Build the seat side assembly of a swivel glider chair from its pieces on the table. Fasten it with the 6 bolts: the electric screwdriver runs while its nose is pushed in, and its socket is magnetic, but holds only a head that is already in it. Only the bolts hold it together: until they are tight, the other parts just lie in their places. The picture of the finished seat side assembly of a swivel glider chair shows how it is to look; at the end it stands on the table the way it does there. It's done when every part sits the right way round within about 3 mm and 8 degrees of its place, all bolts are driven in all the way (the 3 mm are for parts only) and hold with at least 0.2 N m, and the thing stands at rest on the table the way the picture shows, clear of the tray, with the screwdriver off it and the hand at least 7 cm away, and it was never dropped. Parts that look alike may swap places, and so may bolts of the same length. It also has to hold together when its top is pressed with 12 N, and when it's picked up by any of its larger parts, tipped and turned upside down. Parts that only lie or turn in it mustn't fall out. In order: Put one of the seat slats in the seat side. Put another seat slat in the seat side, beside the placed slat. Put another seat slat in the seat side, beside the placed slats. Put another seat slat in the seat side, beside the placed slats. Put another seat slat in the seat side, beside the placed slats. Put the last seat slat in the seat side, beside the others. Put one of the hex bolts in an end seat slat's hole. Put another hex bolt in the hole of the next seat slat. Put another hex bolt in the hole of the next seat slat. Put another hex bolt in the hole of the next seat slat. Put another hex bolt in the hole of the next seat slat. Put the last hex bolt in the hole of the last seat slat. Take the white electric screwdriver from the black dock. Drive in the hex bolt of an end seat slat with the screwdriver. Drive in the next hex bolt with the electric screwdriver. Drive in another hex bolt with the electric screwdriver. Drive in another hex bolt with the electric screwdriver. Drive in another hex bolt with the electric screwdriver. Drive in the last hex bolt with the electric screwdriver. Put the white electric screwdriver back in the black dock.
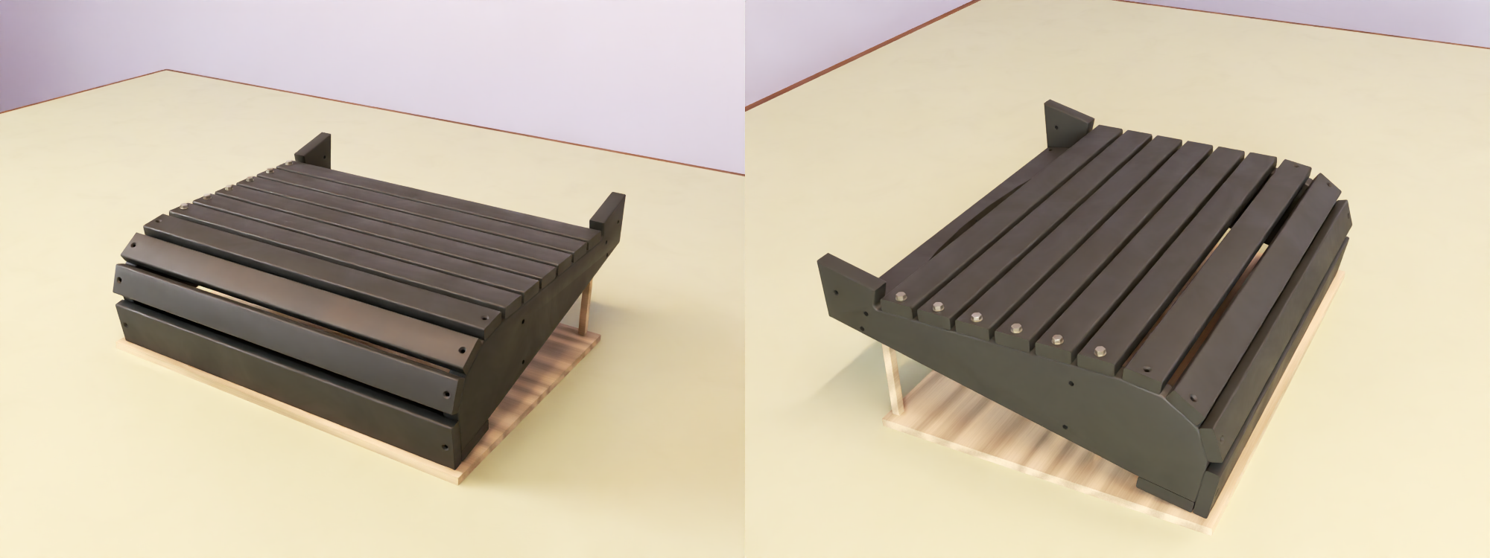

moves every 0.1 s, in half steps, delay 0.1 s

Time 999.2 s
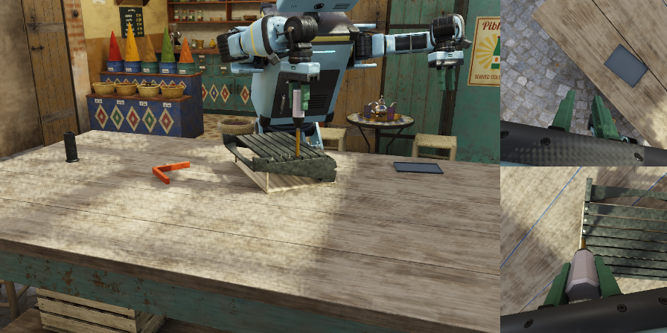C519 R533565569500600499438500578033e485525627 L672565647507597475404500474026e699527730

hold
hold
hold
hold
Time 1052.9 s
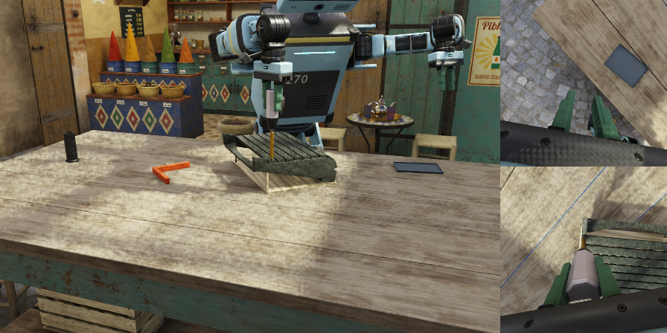C519 R514564562499600499438500578033e478525628 L672565647507597475404500474026e699527730

hold
R500510500
R500510500
R500510500
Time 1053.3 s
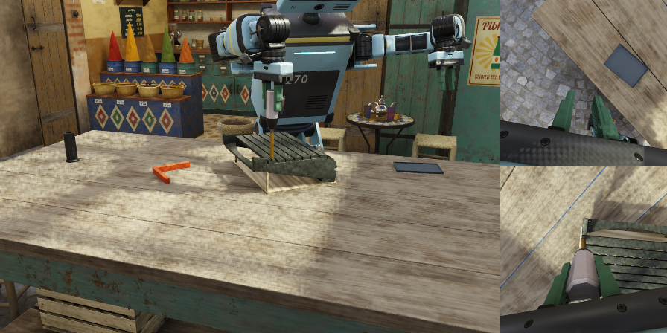C519 R514564562499600499438500578033e478525628 L672565647507597475404500474026e699527730

hold
hold
R498508499
hold
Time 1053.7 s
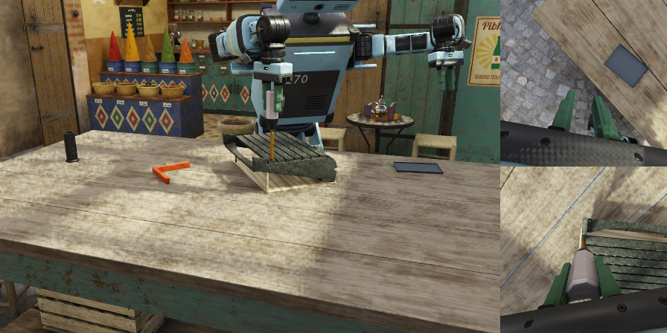C519 R514564562499600499438500578033e478525628 L672565647507597475404500474026e699527730

R500508500
R500510500
hold
hold
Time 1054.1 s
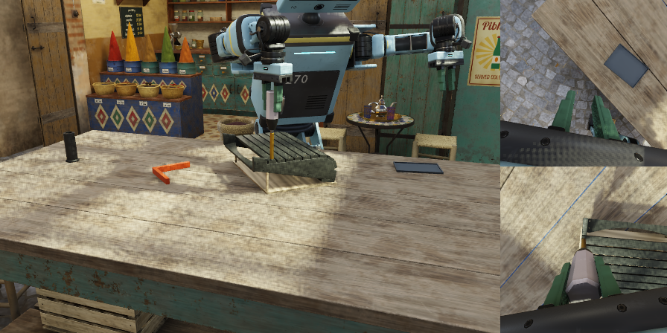C519 R514564562499600499438500578033e478525628 L672565647507597475404500474026e699527730

hold
hold
hold
hold
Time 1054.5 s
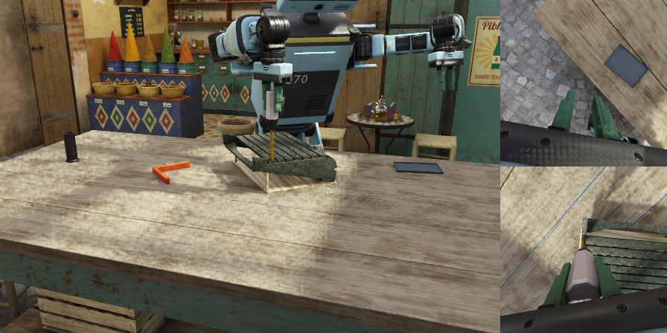C519 R514564562499600499438500578033e478525628 L672565647507597475404500474026e699527730

hold
hold
hold
R500508500
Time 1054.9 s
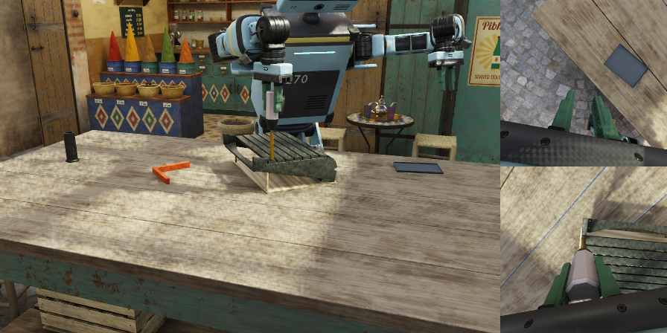C519 R514564562499600499438500578033e478525628 L672565647507597475404500474026e699527730

hold
hold
R500508500
hold
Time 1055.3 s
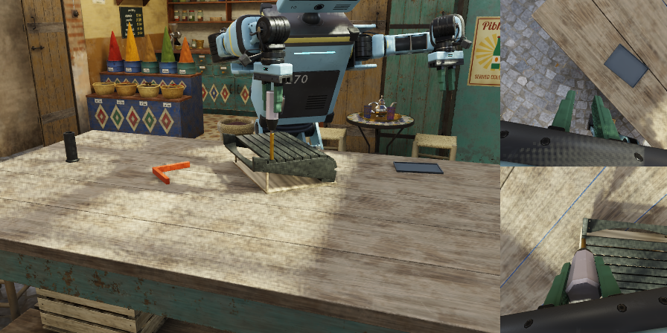C519 R514565562499600499438500578033e478525628 L672565647507597475404500474026e699527730

R500510500
Re497498501
hold
hold
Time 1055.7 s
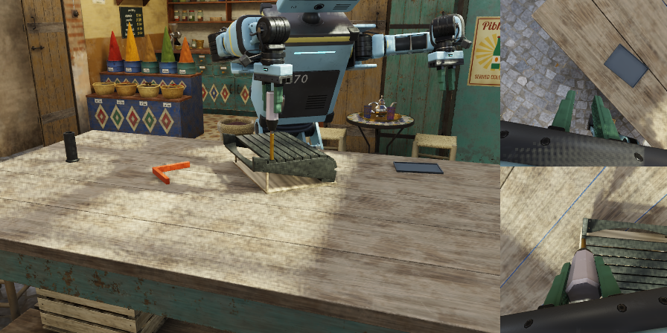C519 R514565562499600499438500578033e478525628 L672565647507596475404500474026e699527730

hold
hold
hold
hold
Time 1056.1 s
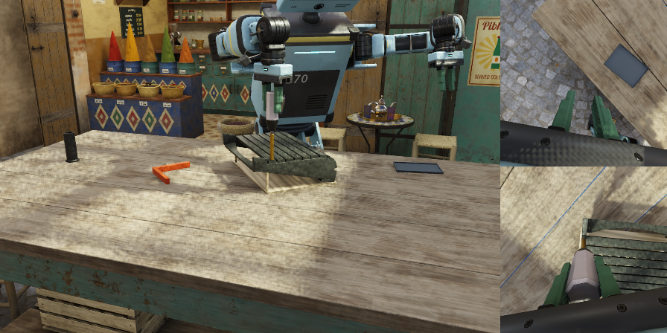C519 R514565562499600499438500578033e478525628 L672565647507597475404500474026e699527730

R498510499
hold
R500508500
R500508500
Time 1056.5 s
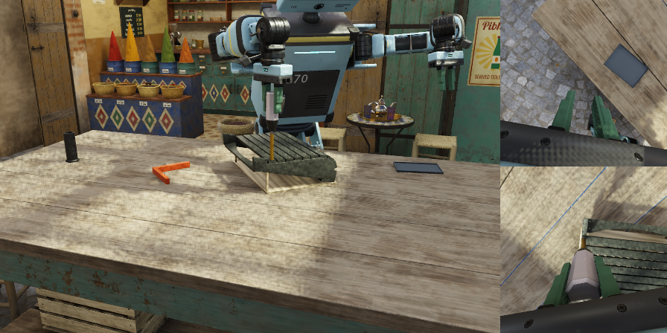C519 R514565562499600499437500578033e478525628 L672565647507597475404500474026e699527730

hold
R500510500
hold
hold
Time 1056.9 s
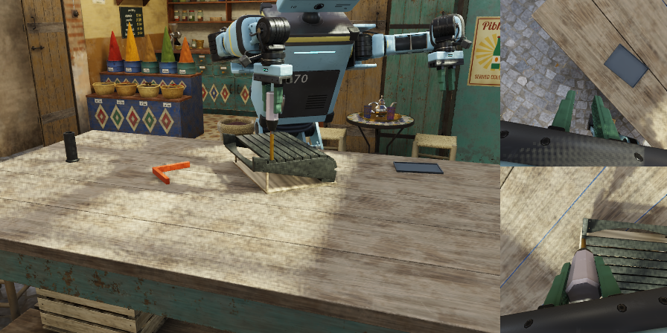C519 R514565562499600499438500578033e478525628 L672565647507597475404500474026e699527730

hold
hold
R500510500
hold
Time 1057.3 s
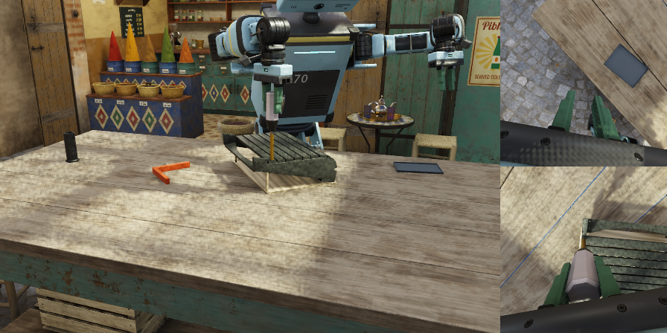C519 R514565562499600499438500578033e478525628 L672565647507597475404500474026e699527730

hold
hold
hold
hold
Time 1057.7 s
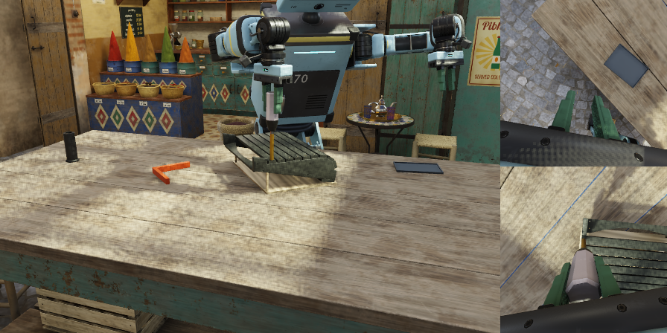C519 R514565562499600499438500578033e478525628 L672565647507597475404500474026e699527730

hold
hold
hold
hold
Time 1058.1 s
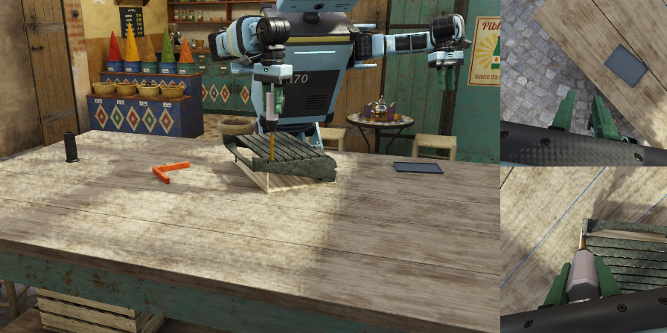C519 R514565562499600499438500578033e478525628 L672565647507597475404500474026e699527730

hold
hold
hold
hold
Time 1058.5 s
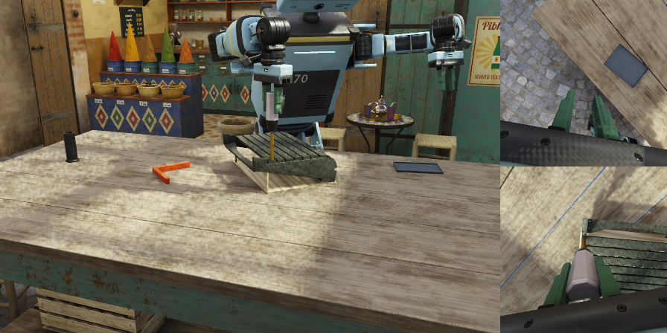C519 R514565562499600499438500578033e478525628 L672565647507597475404500474026e699527730

hold
hold
hold
hold
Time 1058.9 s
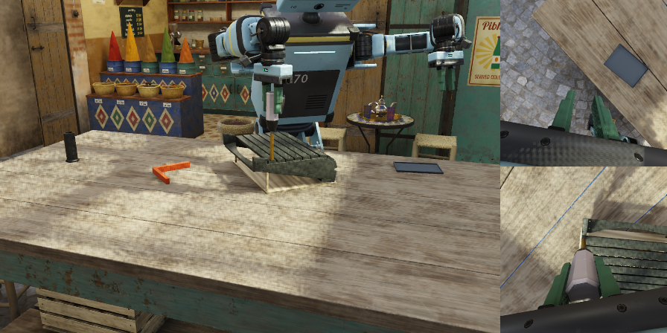C519 R514565562499600499438500578033e478525628 L672565647507597475404500474026e699527730

hold
hold
hold
hold
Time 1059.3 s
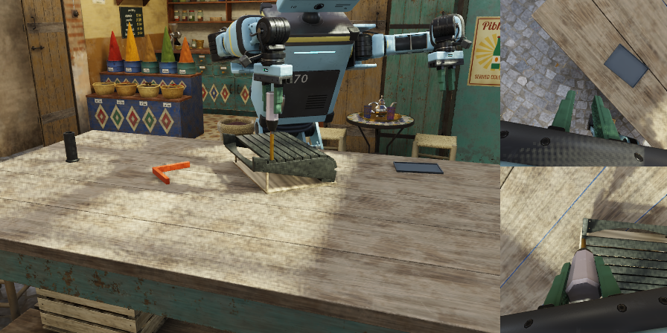C519 R514565562499600499438500578033e478525628 L672565647507597475404500474026e699527730

hold
hold
hold
hold
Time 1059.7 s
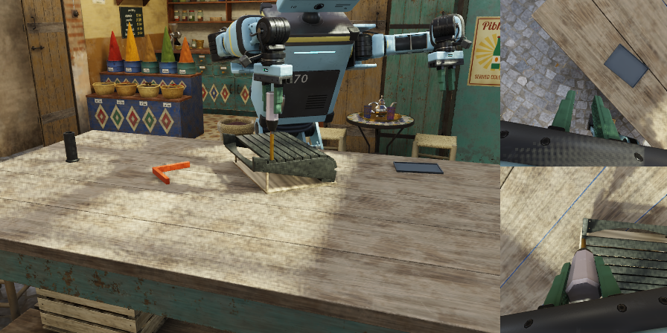C519 R514565562499600499438500578033e478525628 L672565647507597475404500474026e699527730

hold
hold
hold
hold
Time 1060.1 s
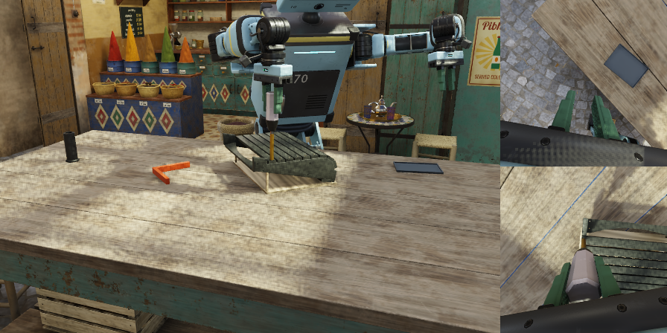C519 R514565562499600499438500578033e478525628 L672565647507597475404500474026e699527730

hold
hold
hold
hold
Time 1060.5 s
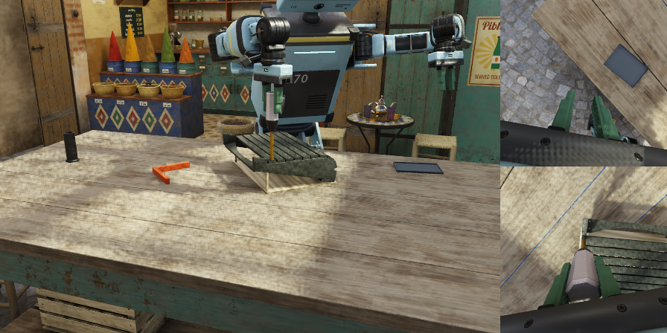C519 R514565562499600499438500578033e478525628 L672565647507597475404500474026e699527730

hold
hold
hold
hold
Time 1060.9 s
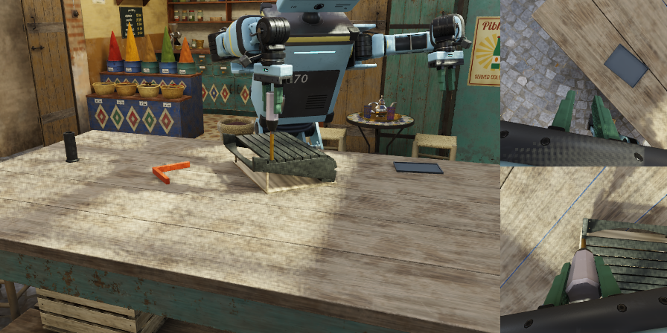C519 R514565562499600499438500578033e478525628 L672565647507597475404500474026e699527730

hold
hold
hold
hold
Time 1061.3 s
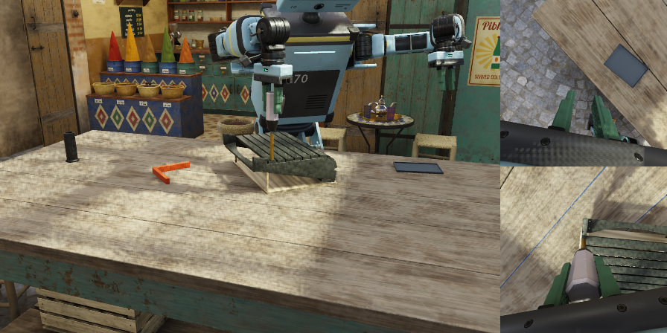C519 R514565562499600499438500578033e478525628 L672565647507597475404500474026e699527730

hold
hold
hold
hold
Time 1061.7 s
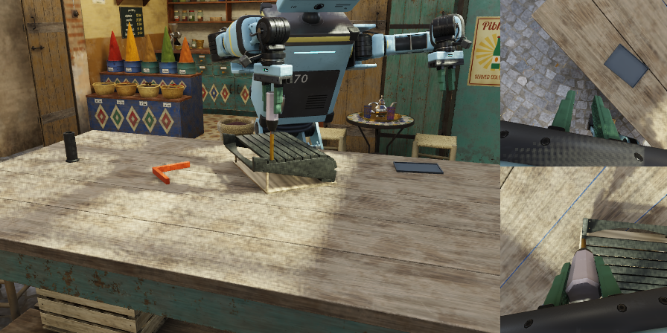C519 R514565562499600499438500578033e478525628 L672565647507597475404500474026e699527730

hold
hold
hold
hold
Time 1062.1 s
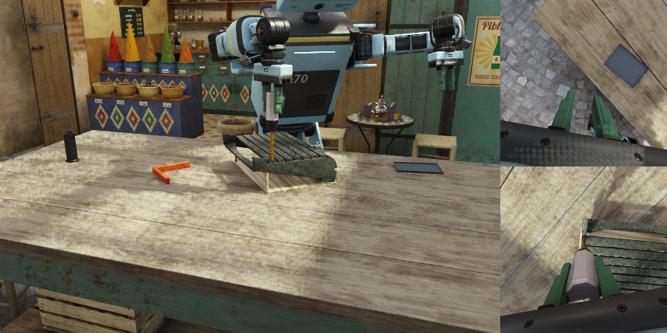C519 R514565562499600499438500578033e478525628 L672565647507597475404500474026e699527730

hold
hold
hold
hold
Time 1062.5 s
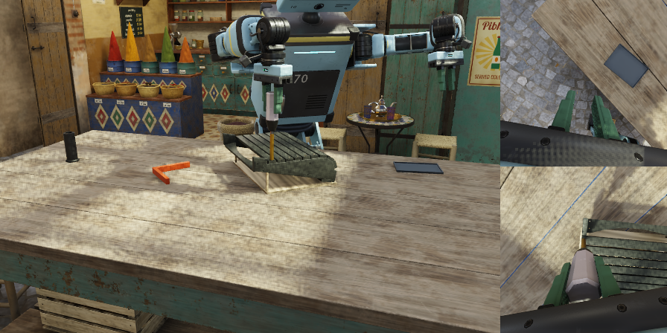C519 R514565562499600499438500578033e478525628 L672565647507597475404500474026e699527730

hold
hold
hold
hold
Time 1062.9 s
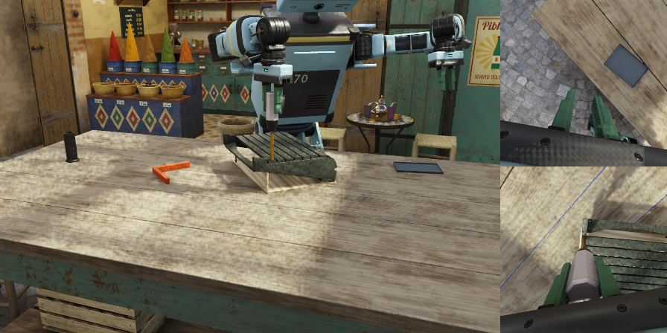C519 R514565562499600499438500578033e478525628 L672565647507597475404500474026e699527730

hold
R500506500
R500502500
R497492501
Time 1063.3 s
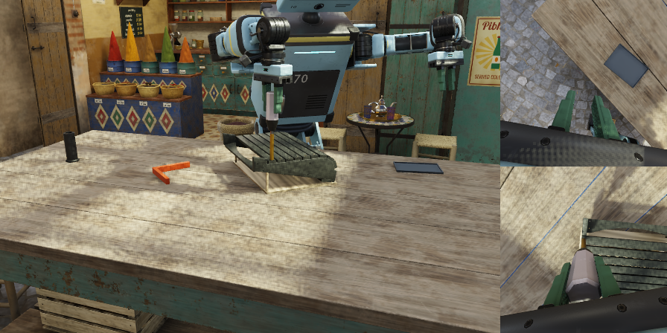C519 R514565562499600499438500578033e478525628 L672565647507597475404500474026e699527730

R495482502
R484474501500506500500
R470464502500510500500
R455468504500512500500
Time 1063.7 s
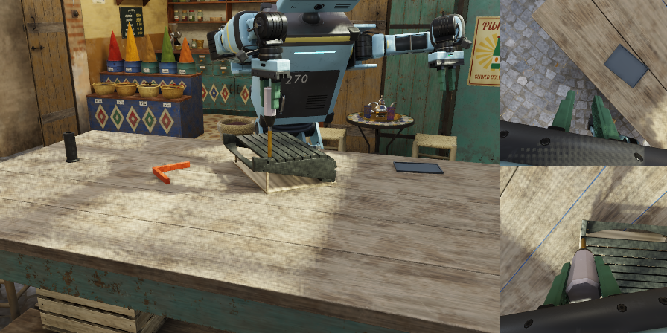C519 R512561562500600500440500580033e477523628 L672565647507597475404500474026e699527730

R441472501500518500500
R422478503502524501500
R406484508500528500500e443492520
R399490509500528500500 Le500502500
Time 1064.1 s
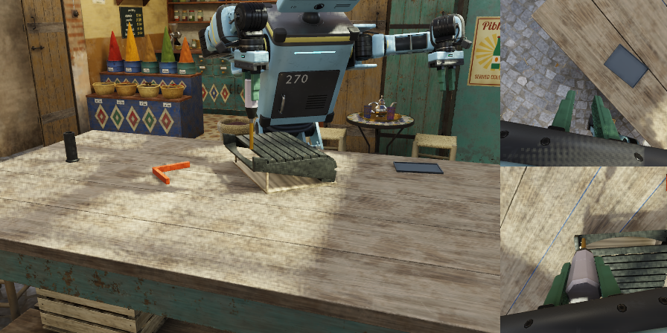C519 R497556563499600500453500588033e470521630 L672565647507597475404500474026e699527730

R397492508500528500500e446498522
R404498507502528501500
R419482504498526499500
R435494505500520500500
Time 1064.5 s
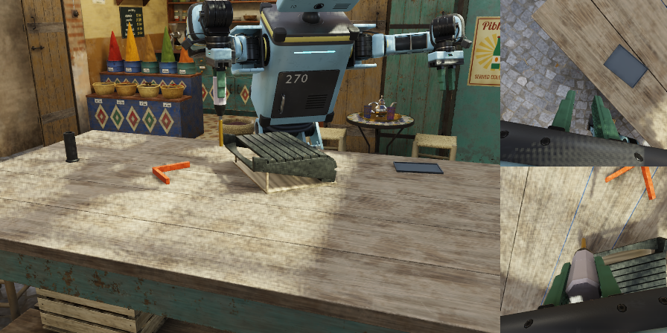C519 R475554564500600500473500596033e458521635 L672565647507596475404500474026e699527730

R446492504500516500500
R465494502500512500500
R480496503
R492496503501502503500
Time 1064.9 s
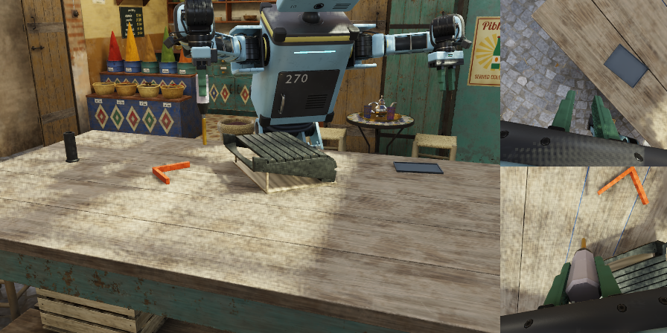C519 R465553565500600500484500599033e454521637 L672565647507597475404500474026e699527730

R497496501
R500498500500500500500
hold
hold
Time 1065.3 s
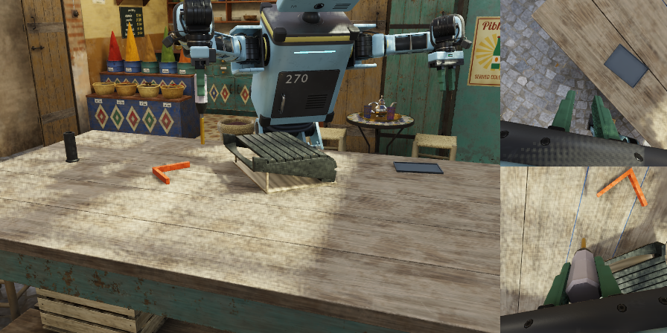C519 R464553565499600500485500599033e454520638 L672565647507597475404500474026e699527730

hold
B500499499
B499496494
B498491487
B497486479
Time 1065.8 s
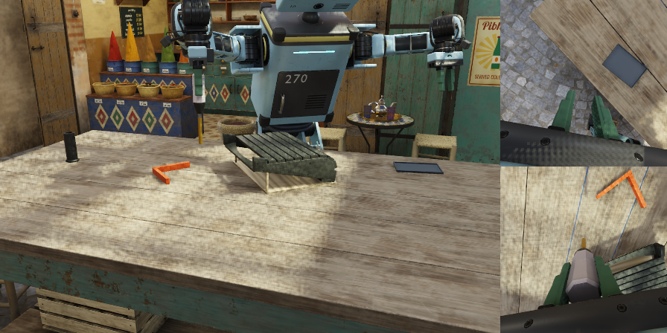C519 R463553566499600500485500599033e452521638 L671565646507597475403500474026e698527729

B497481472
B496476465
B494472460
B493470455
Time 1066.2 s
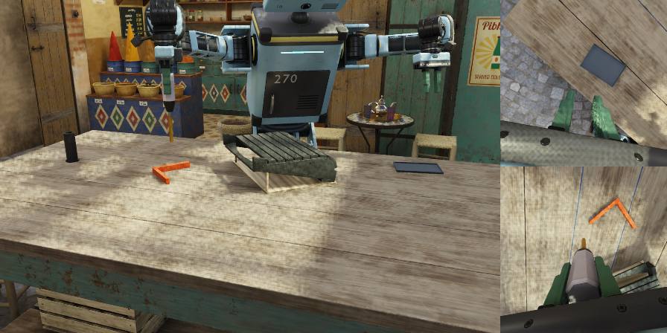C519 R436553575499600500495500600033e436521646 L651565634504597474401500484026e688527717

B493468452
B493465448
B492464447
B492464447
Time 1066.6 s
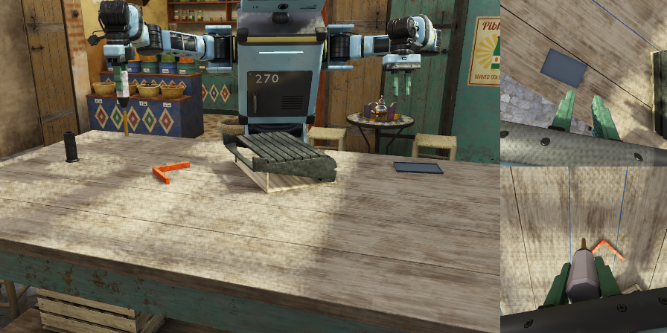C519 R397553594500600500510500599033e409521664 L619565620500597474400500499026e669527697

B492465449
B493467450
B494469454
B494472458
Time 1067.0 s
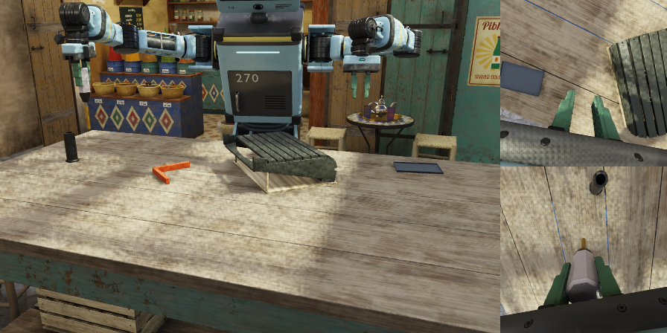C519 R364553616500600500524500597033e382521688 L587565612497597474401500513026e644527678

B495476464
B496479469
B497484476
B498489484
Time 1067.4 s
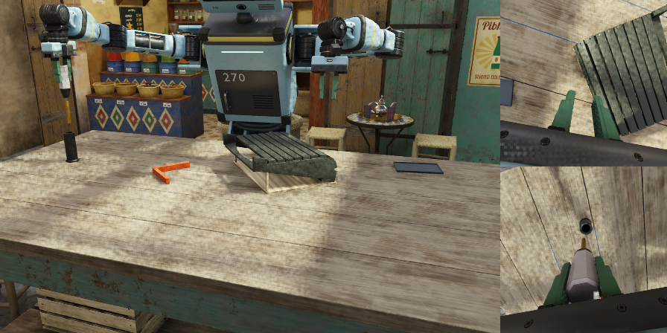C519 R337553641500600500536500593033e366521707 L558565608494597475403500525026e625527667

B499494492
hold
hold
hold
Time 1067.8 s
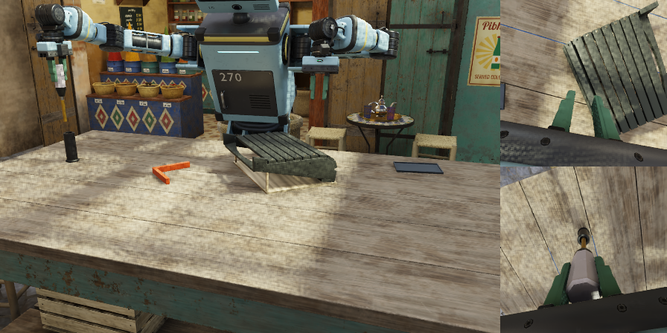C519 R333553645500600500538500593033e361521713 L553565608493597475404500527026e619527665

hold
hold
hold
hold
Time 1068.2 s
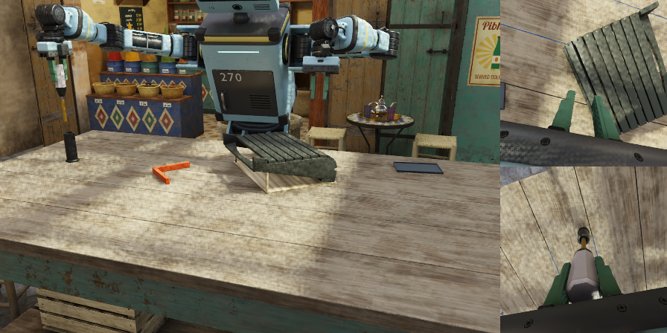C519 R333553645500600500538500593033e362521712 L553565608493597475404500527026e619527665

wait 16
R503500499
R504506497
R506518496
R509530496
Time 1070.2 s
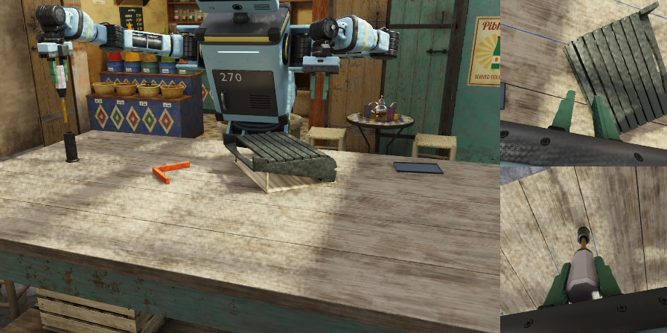C519 R334554644500600500538500593033e362521713 L553565608493597475404500527026e619527665

R507544495
R506554496
R505564498
R502568501
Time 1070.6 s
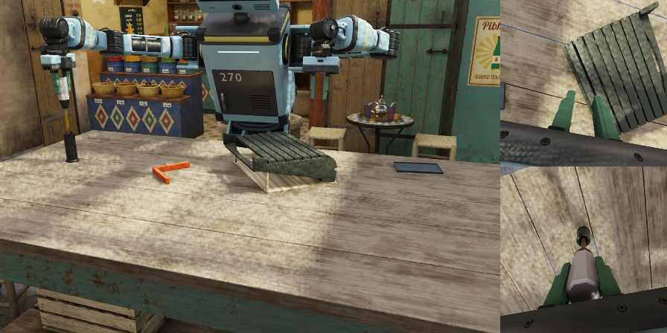C519 R335565644500600500538500593033e360526714 L553565608493597475404500527026e619527665

R499566502
R500558500
R500548500
R497538501e498510504
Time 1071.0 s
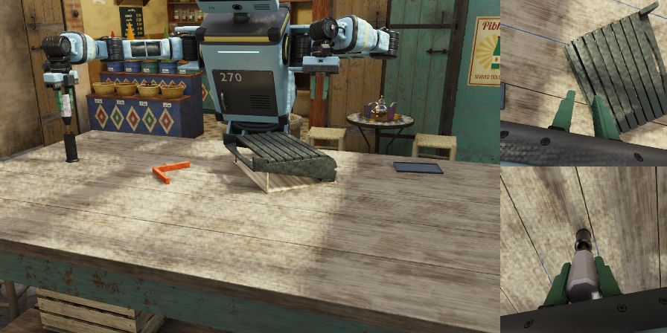C519 R335580644500600500538500593033e359533716 L553565608493597475404500527026e619527665

R497530501
R500520500
R502516501
R501512498
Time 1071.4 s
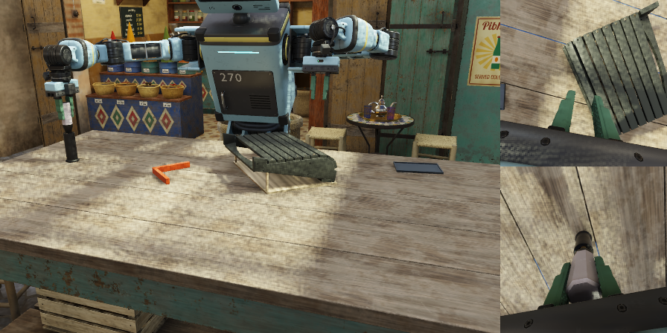C519 R335586644500600500538500593033e358535716 L553565608493597475404500527026e619527665

R500506500
R502502501
hold
hold
hold
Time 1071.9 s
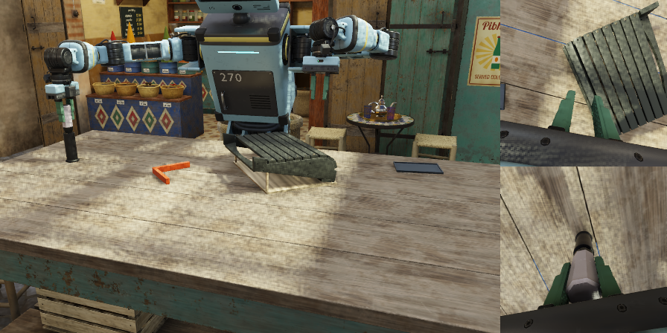C519 R335588643499600500538500593033e358536717 L553565608493597475404500527026e619527665

hold
hold
hold
R500500500500500500529
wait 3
R500500500
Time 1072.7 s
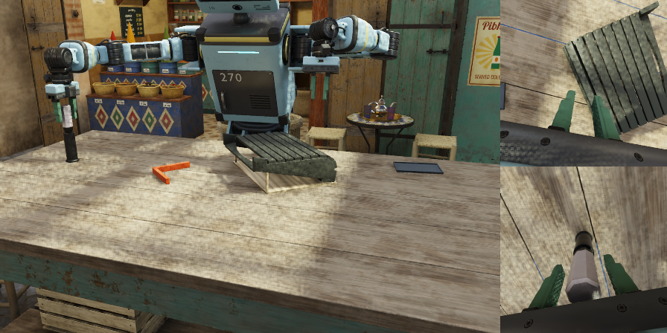C519 R335588643499600500538500593059e358536717 L553565608493597475404500527026e619527665

R500494500
R500484500
R503468499
R503454499
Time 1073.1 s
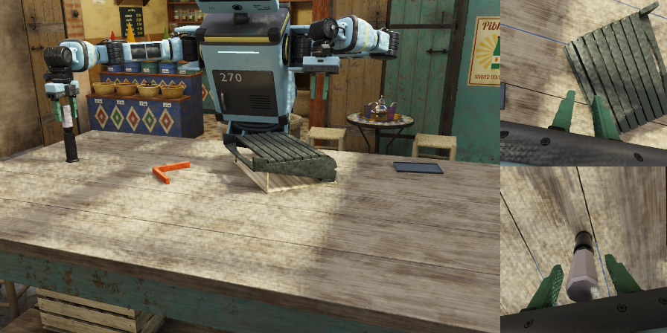C519 R335586643500600500538500593062e358536716 L553565608493597475404500527026e619527665

R500436500
R496422503
R499420502e506460492
R502430501
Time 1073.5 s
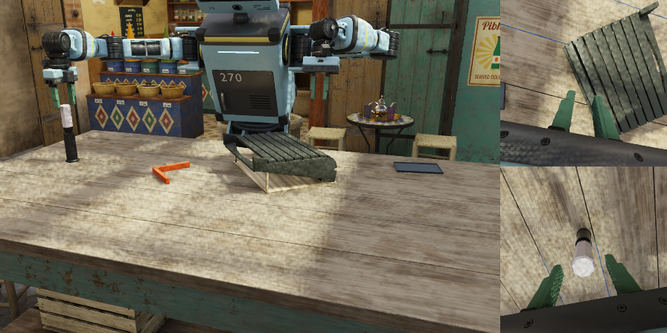C519 R335573644499600500538500593062e359531716 L553565608493597475404500527026e619527665

R503450499
R500472500
R500484500
hold
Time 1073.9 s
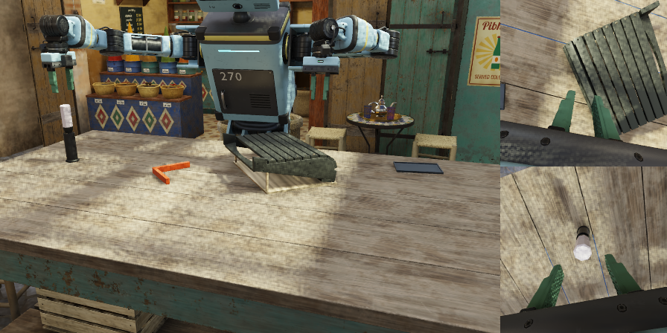C519 R335561644500600500538500593062e360525714 L553565608493597475404500527026e619526665

hold
hold
hold
hold
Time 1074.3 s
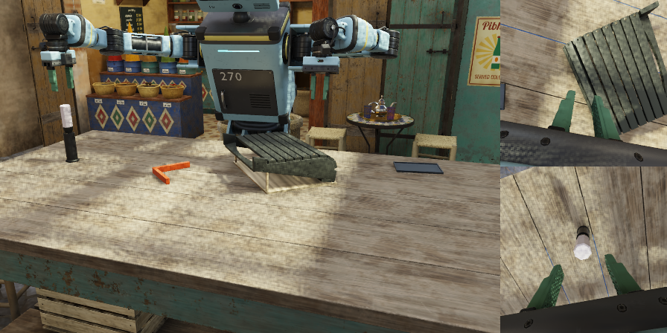C519 R335561644500600500538500593062e360525714 L553565608493597475404500527026e619526665

hold
hold
hold
hold
